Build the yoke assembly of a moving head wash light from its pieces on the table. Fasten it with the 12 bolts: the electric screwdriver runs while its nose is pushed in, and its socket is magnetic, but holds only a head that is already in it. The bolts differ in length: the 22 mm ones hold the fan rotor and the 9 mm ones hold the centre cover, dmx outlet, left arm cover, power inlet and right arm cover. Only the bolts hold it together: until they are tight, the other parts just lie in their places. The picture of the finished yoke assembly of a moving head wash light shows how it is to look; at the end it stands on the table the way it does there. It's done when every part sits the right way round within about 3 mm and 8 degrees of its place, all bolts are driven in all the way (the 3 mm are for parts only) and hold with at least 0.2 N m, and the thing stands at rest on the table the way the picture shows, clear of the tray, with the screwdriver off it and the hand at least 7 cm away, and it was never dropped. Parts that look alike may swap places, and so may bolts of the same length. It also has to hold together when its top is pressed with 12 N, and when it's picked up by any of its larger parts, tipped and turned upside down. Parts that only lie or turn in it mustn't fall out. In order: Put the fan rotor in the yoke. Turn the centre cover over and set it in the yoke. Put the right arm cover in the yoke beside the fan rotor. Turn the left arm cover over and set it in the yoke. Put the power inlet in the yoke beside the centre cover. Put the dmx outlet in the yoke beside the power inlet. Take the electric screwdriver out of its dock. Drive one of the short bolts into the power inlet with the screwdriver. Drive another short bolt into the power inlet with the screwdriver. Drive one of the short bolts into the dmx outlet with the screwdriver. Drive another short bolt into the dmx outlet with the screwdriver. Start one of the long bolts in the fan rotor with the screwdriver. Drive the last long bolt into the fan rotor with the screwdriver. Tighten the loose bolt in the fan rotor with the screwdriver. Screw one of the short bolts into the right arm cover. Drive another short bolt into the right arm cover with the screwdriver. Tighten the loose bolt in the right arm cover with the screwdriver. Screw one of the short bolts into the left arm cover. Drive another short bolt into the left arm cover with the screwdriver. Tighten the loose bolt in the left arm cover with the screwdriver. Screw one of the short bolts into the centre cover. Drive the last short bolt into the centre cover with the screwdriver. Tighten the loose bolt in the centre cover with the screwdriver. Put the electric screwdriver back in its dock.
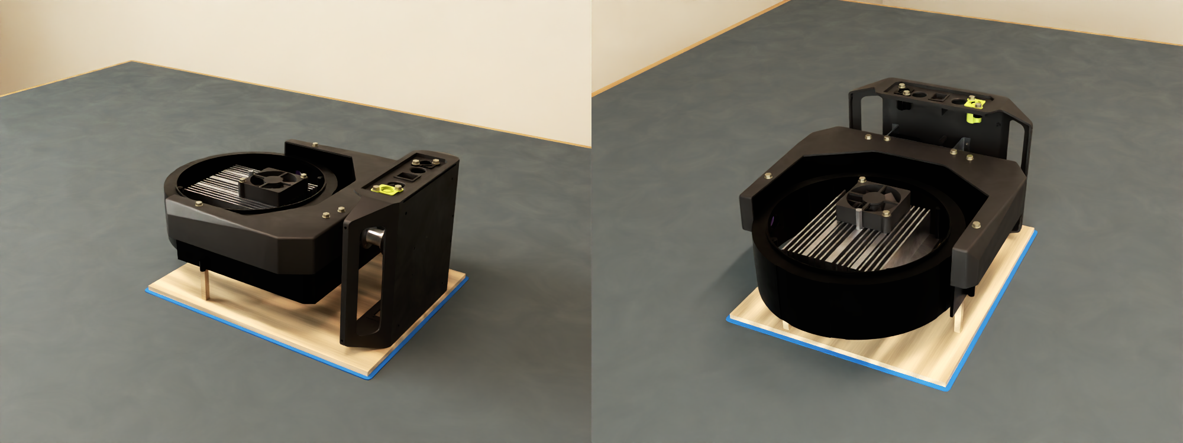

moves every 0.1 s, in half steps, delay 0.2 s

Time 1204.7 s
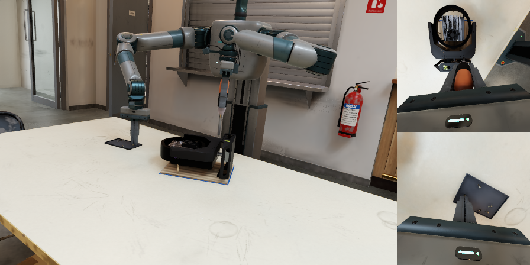C515 R434617613500600500401500516001e409503679 L528555560498600501508499600035e612502550

hold
L498502504
hold
L501496503
hold
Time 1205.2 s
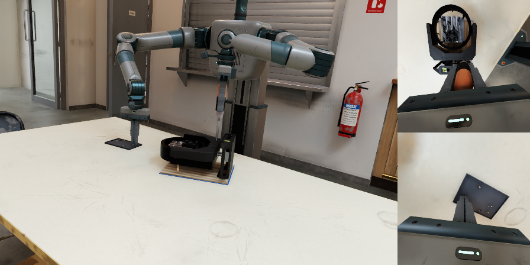C515 R434617613500600500401500516001e409503679 L527559561498600501508499600035e611504550

hold
L501496503
L501500503
L501502503
L501504503
L501502503
L501502503
L501502503
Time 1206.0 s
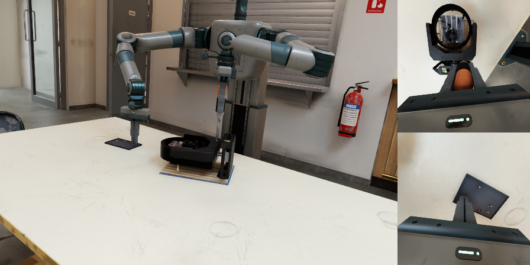C515 R434617613500600500401500516001e409503680 L527560561498600501508499600035e611504551

L500502504
L500502504
L499502502
R501498503 L501496503
hold
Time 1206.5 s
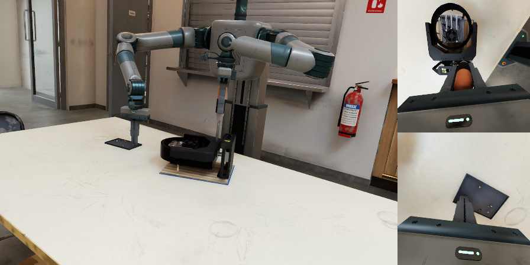C515 R434617613500600500401500516001e409503679 L527561561499600500508500600035e612505551

hold
hold
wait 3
L498498504
L498500504
L500504504
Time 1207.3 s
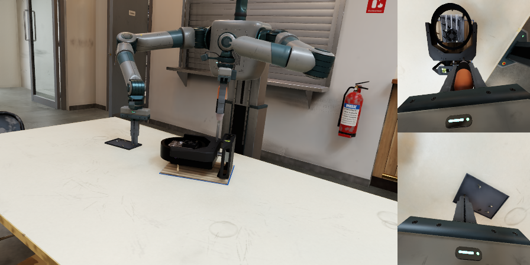C515 R434617613500600500401500516001e409503679 L527561561498600501508499600035e612505551

L501508503
L503510503
hold
L502506505
L500506504
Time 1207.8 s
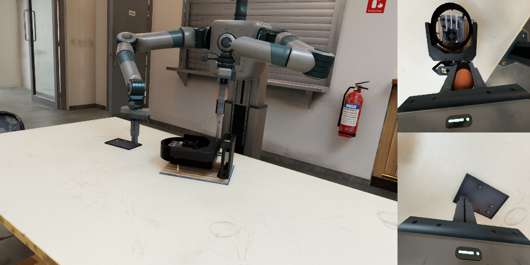C515 R434617613500600500401500516001e409503679 L527561561498600500508500600035e612505551

hold
L499504502
L502504501
hold
L504504502
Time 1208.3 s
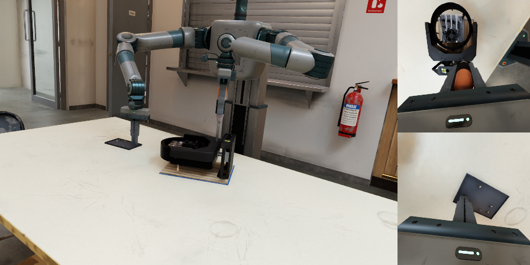C515 R434617613500600500401500516001e409503679 L527561561499600500508500600035e611505551

hold
L503504503
hold
hold
L501502503
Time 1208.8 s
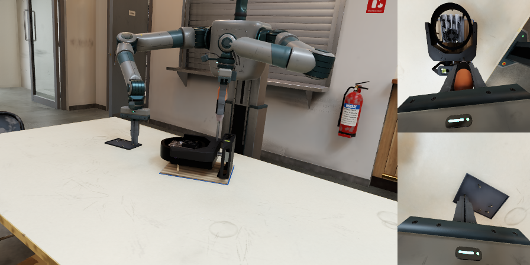C515 R434617613500600500401500516001e409503679 L527562561498600501508500600035e612505551

L502502501
hold
L502500501
L501498503
L501496503
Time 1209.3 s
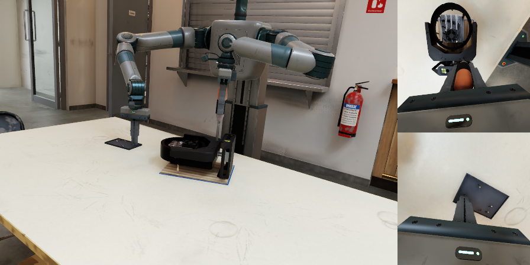C515 R434617613500600500401500516001e409503679 L527561561498600501508499600035e612505551

L501496503
hold
hold
hold
hold
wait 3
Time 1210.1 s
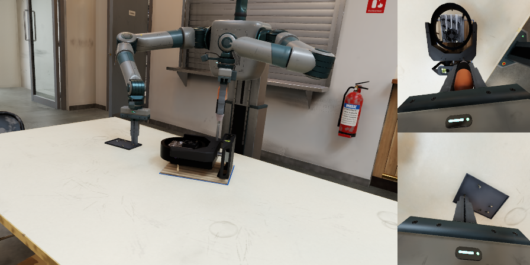C515 R434617613500600500401500516001e409503679 L527561561498600501508499600035e612505551

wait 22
R499492502 L501494503
R497480501 L502486501
R496464500498498499500 L501474503
R497450501495492498500 L498458504
R496442500490482493500 L487452509503500503500
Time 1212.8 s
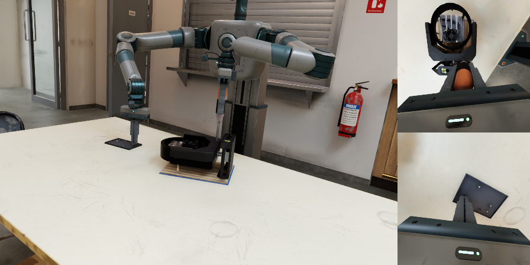C515 R434615612500600500401500516001e408502680 L527560560498600501508499600035e612505551

R491440496483466488500 L469454515506500507500
R485440493478452481500 L443458524510500511500
R484438493472442479500 L414456534512500517500
R482434492469438477500 L392458543517500521500
R480432491465436480500 L379462548517500525500
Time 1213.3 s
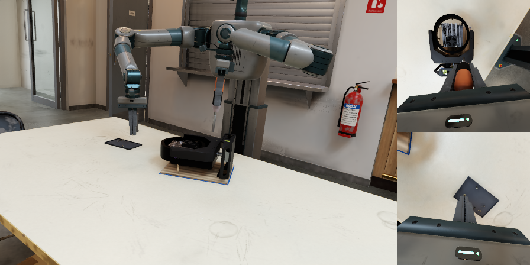C515 R432603611510599489401509490001e403497691 L519551564493600506508495600035e606502550

R480434491462436483500 L373472552519500526500
R481434489459438484500 L371482551519500526500
R483436490458440485500 L369488550521500527500
R483436490459444488500 L369492550521498527500
R484442493462452492500 L369492550520498529500
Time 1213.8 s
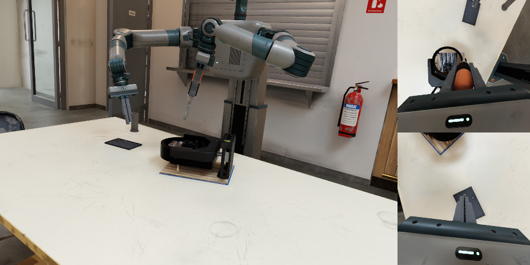C515 R428589609532591473418512444001e399498707 L493546574476595520510482598035e590506550

R487450494468460492500 L369488552520498529500
R491462496476470494500 L372486549518500528500
R494472499482478496500 L378486546519500526500
R497482501488486497500e500504500 L387494541517500525500
L398510537516498523500
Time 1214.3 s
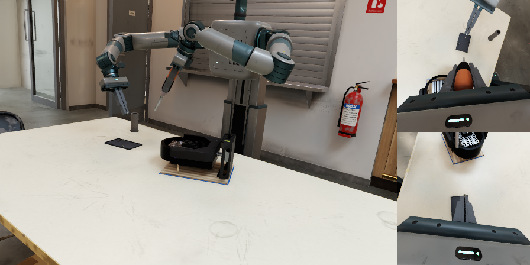C515 R424580608545582465436502423001e398502713 L468545583460586532513471595035e577512554

L413524533511498518500
L433534531507498514500
L455536526505500509500
L475530522
L490520513
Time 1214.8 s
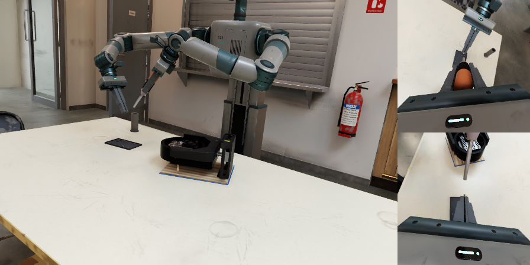C515 R424579608547580464440500420001e398502714 L447549591449576540517464592035e563521560

hold
hold
hold
hold
hold
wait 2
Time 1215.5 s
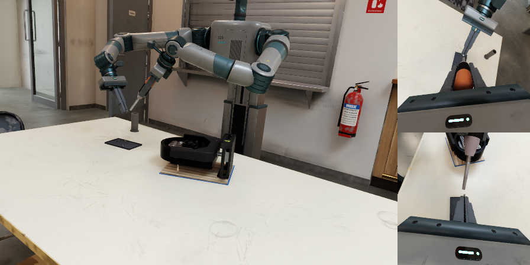C515 R424579608547580464440500420001e398502714 L445552593449576540518463591035e562523561

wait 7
L502496501
L495498502
L489500504
L484500506
L486498507
hold
R502494501 L498496504
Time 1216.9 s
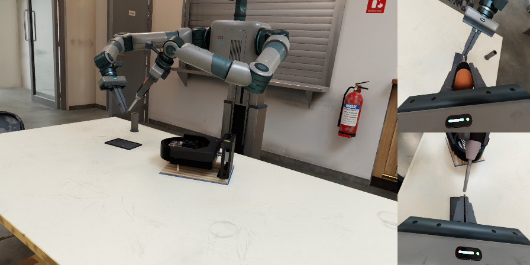C515 R424579608547580464440500420001e398502714 L442553594449576541518463591035e559523562

hold
hold
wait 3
R504498500
hold
hold
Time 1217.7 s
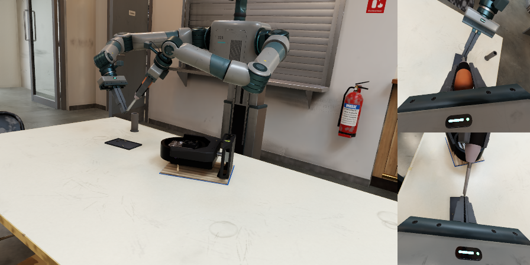C515 R424578608547580464440500420001e398502714 L442553594449576540518463591035e559523563

hold
L503494499
L500492500
hold
L501496503
L503500503
